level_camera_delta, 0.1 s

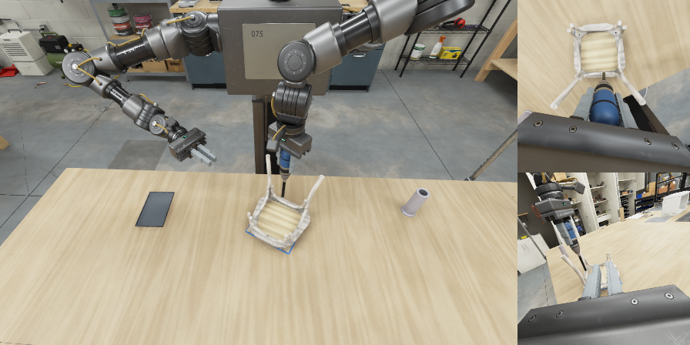R -156 496 508, 78 15 -61, -61 0 -79, 12. L 71 485 473, 0 100 0, -69 0 72, 35. Base. Camera 713, -1 74 67, 100 2 0

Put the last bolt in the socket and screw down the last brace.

R497498500500500500500 L517520504500500500465 B500500500
